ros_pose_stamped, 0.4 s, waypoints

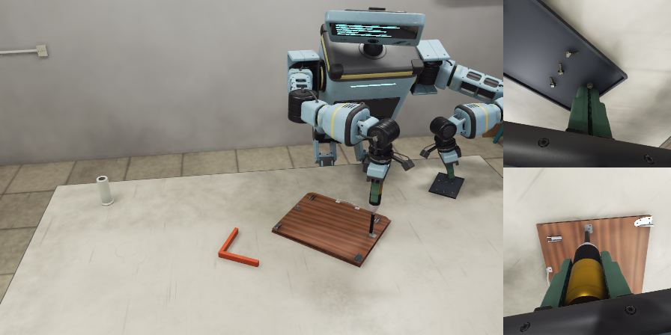R 648 -122 171, 1 0 -100, 86 -51 1, 35. L 344 282 18, 5 31 -95, -99 16 1, 2. Base. Camera 1791 -573 995, -85 6 -52, 8 100 -3
right_pose: {position: {x: 0.6480, y: -0.1215, z: 0.1707}, orientation: {x: 0.868, y: 0.497, z: 0.006, w: 0.001}}
right_gripper: {position: 0.0347}
left_pose: {position: {x: 0.3443, y: 0.2821, z: 0.0180}, orientation: {x: -0.639, y: 0.753, z: 0.104, w: 0.118}}
left_gripper: {position: 0.0017}
base: {forward: 0.0000, left: 0.0000, turn_left: 0.000}

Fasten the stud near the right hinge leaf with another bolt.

right_pose: {position: {x: 0.6474, y: -0.1222, z: 0.1701}, orientation: {x: 0.868, y: 0.497, z: 0.005, w: -0.001}}
right_gripper: {position: 0.0248}
left_pose: {position: {x: 0.3627, y: 0.2603, z: 0.0663}, orientation: {x: -0.647, y: 0.754, z: 0.067, w: 0.087}}
left_gripper: {position: 0.0004}
base: {forward: 0.0001, left: -0.0002, turn_left: 0.000}
